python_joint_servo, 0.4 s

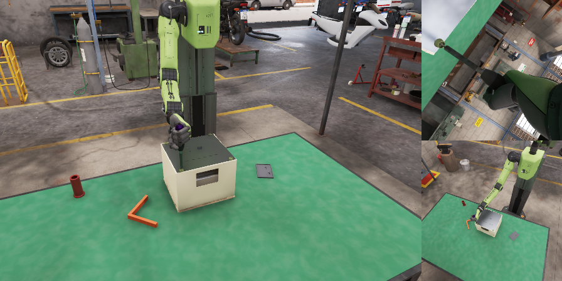R joints 33 8 55 -3 -83, 772 -300 349, 74 -67 -6, 67 74 -5, 0, tips 35 64 103, 20 38 67, 6 37 67, -9 34 61. Torso joints 901. Base. Camera 1622 -403 846, -83 24 -49, 28 96 1
arm.servo_j([0.580, 0.147, 0.957, -0.056, -1.452])
arm.gripper.move(0.000)
arm.move_thumb(0.035, 0.064, 0.103)
arm.move_index(0.020, 0.038, 0.067)
arm.move_middle(0.006, 0.037, 0.067)
arm.move_ring(-0.009, 0.034, 0.061)
torso.move(0.901)
base.move(0.000, 0.000, 0.000)

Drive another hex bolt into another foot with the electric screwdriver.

arm.servo_j([0.575, 0.149, 0.973, -0.067, -1.448])
arm.move_thumb(0.034, 0.065, 0.102)
arm.move_index(0.021, 0.047, 0.057)
arm.move_middle(0.005, 0.044, 0.061)
arm.move_ring(-0.010, 0.043, 0.053)
